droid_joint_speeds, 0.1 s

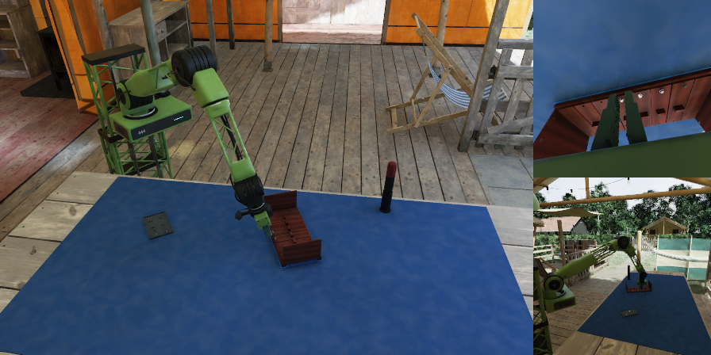R joints 4 62 86 30 29 -91, 1005 0 36, 13 23 -96, -88 48 0, 11. Torso joints 727. Base. Camera 1899 -780 1097, -63 54 -56, 67 74 -3

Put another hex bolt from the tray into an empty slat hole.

[0.00, -0.21, 0.30, -1.23, 0.08, 0.96, 0.77, -0.001, 0.000, 0.000, 0.00]
